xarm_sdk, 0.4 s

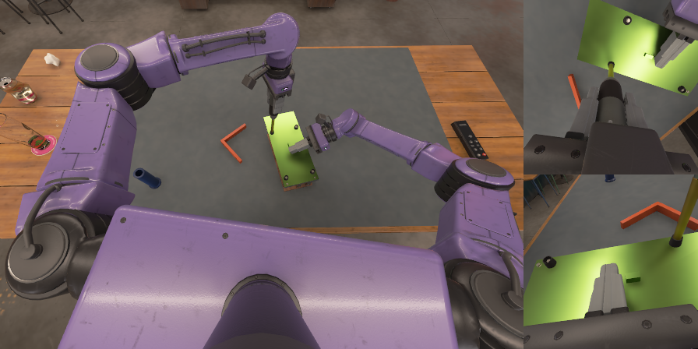R 462 -57 88, -33 81 -48, 92 38 0, 0. L 534 29 232, 0 0 -100, -86 -51 0, 33. Base. Camera 103 8 718, 36 5 -93, 14 -99 0
right.set_servo_cartesian([461.9, -57.2, 88.0, 179.8, -61.4, 112.5])
right.set_gripper_position(0)
left.set_servo_cartesian([534.3, 29.1, 232.2, -179.8, 0.0, -59.5])
left.set_gripper_position(303)
base.move(0.0, 0.0, 0.0)

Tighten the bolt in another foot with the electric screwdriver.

right.set_servo_cartesian([462.4, -57.8, 84.0, 180.1, -60.9, 112.3])
right.set_gripper_position(1)
left.set_servo_cartesian([534.8, 29.4, 228.2, -179.9, 0.2, -60.1])
left.set_gripper_position(212)
base.move(-0.1, 0.0, 0.0)
